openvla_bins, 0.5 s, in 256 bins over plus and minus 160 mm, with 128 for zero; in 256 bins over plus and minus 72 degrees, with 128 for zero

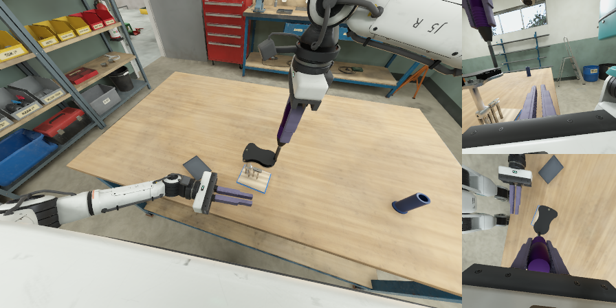R 146 -59 416, 1 61 79, 18 -78 60, 36. L 57 149 501, 98 17 -7, -17 78 -60, 11. Base. Head 10 52. Camera 585, 0 -61 -79

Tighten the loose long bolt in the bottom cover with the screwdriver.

128 130 130 128 128 128 53 128 128 128 128 128 128 22 128 128 128 128 128
